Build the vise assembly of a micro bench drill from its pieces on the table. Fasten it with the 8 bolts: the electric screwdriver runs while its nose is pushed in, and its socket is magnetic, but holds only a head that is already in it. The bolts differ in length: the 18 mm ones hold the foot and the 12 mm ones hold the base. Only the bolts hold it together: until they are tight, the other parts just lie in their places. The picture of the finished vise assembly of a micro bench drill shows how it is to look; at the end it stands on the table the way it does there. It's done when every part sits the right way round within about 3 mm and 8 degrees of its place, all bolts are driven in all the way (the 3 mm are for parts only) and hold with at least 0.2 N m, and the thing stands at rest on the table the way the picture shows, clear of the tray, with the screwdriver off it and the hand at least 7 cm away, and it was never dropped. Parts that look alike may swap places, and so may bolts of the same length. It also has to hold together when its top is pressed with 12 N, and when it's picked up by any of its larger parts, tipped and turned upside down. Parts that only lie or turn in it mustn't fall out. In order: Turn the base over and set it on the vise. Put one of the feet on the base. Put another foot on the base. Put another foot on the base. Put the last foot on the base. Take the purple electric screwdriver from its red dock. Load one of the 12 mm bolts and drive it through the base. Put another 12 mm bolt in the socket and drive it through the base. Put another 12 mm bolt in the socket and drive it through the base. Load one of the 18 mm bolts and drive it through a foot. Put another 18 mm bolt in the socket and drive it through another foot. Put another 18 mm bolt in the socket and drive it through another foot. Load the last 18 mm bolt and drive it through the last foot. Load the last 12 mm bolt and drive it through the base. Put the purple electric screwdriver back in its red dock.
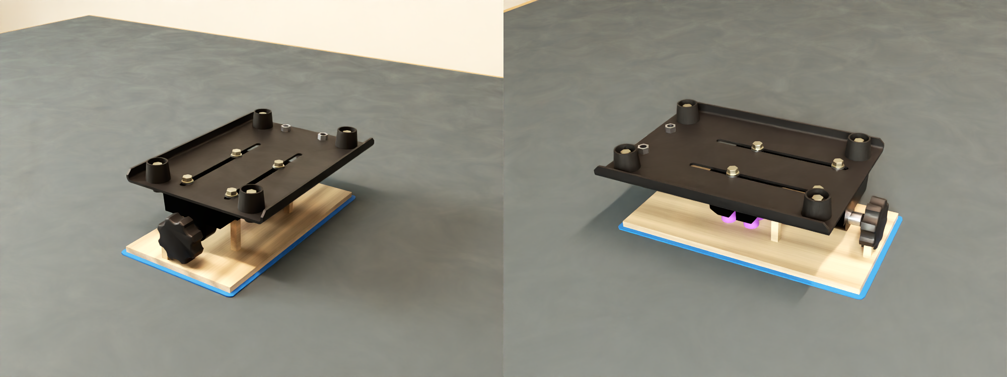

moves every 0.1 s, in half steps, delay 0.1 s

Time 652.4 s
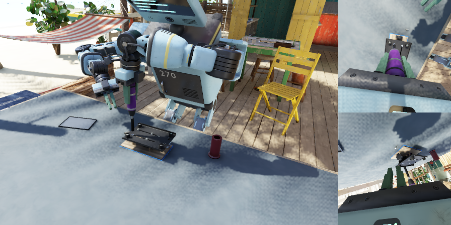C528 R443614472541563434591480537010e382581576 L469589440496600503547499588033e547546427

R497500502518522477500
R497500502519522478500
R496500500518524479500
R494500502518524479500
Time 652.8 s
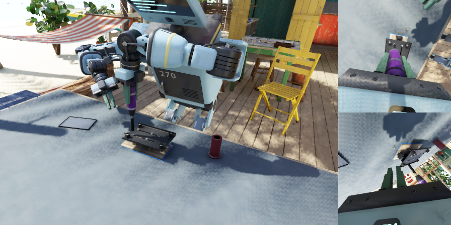C528 R442614472540565436590461517010e382581575 L469589440496600502547500588033e547545427

R494500502518524479500
R496500500518524479500
R496500500518524479500
R496498500518524479500
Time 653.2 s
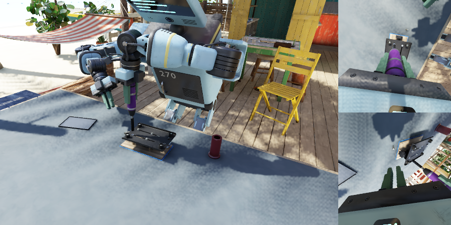C528 R441614473539568438584446494010e382581575 L469589440496600502547500588033e547545427

R494498502516524480500
R494500502516524480500
R497500502518526479500
R497500502518526479500
